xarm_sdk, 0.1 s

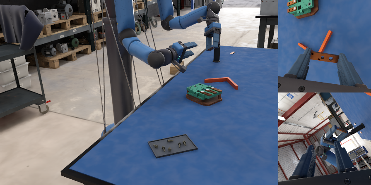R 440 -207 214, 40 91 2, -38 19 -91, 40. L 473 18 170, 16 -53 -84, -68 55 -48, 56. Base. Camera 877 -1463 559, -47 79 -39, 87 49 -6
right.set_servo_cartesian([439.8, -207.2, 214.0, -88.9, 25.1, -23.3])
right.set_gripper_position(365)
left.set_servo_cartesian([473.0, 18.3, 170.2, -150.2, -15.8, -138.0])
left.set_gripper_position(502)
base.move(0.0, 0.0, 0.0)

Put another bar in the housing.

right.set_servo_cartesian([440.0, -207.3, 213.9, -89.0, 25.0, -23.3])
left.set_servo_cartesian([470.9, -15.5, 173.6, -149.8, -30.8, -136.1])
left.set_gripper_position(413)
